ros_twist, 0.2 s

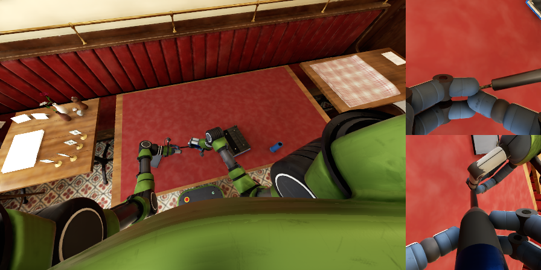R 429 -22 917, 33 71 -62, 38 50 78, 18, tips 0 -17 127, 12 21 131, -12 15 130. L 466 73 829, 27 -59 -76, -64 -70 31, 0, tips 0 4 129, 12 -4 131, -12 -4 131. Base. Camera 94 -14 1737, 43 -10 -90, -23 -97 0

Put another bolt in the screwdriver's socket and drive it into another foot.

right_twist: {linear: {x: 0.000, y: 0.000, z: 0.000}, angular: {x: 0.00, y: 0.00, z: 0.00}}
right_gripper: {position: 0.003}
right_thumb: {thumb_x: 0.000, thumb_y: 0.000, thumb_z: 0.000}
right_index: {index_x: 0.000, index_y: 0.000, index_z: 0.000}
right_middle: {middle_x: 0.000, middle_y: 0.000, middle_z: 0.000}
left_twist: {linear: {x: 0.015, y: 0.030, z: -0.026}, angular: {x: 0.00, y: 0.00, z: 0.00}}
left_gripper: {position: 0.000}
left_thumb: {thumb_x: 0.000, thumb_y: 0.000, thumb_z: 0.000}
left_index: {index_x: 0.000, index_y: 0.000, index_z: 0.000}
left_middle: {middle_x: 0.000, middle_y: 0.000, middle_z: 0.000}
cmd_vel: {linear: {x: 0.000, y: 0.000}, angular: {z: 0.00}}
